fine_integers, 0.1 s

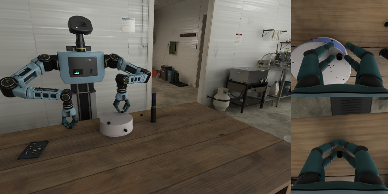R 281 -135 778, -13 0 -99, 4 100 0, 0, tips 19 -7 130, 19 5 130, -19 15 131, -19 -14 131. L 372 199 872, -12 0 -99, -1 100 0, 26, tips 19 21 131, 19 -21 131, -19 -21 131, -19 21 131. Base. Camera 1442 -149 1320, -85 42 -30, 44 90 2
28060,-13548,77762,-677,-30152,30,0,1877,-702,13000,1857,532,13013,-1857,1467,13071,-1857,-1368,13093,37154,19863,87153,90,-30185,20,2595,1853,2107,13148,1857,-2108,13128,-1857,-2058,13094,-1857,2111,13093,0,0,0

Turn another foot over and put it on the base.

28042,-13530,77761,-674,-30149,30,0,1878,-368,12836,1857,-33,12733,-1857,623,12726,-1857,-493,12736,37144,19876,87153,88,-30184,29,2594,1853,2041,13146,1857,-2119,13122,-1857,-2031,13121,-1857,2133,13094,-3,1,0
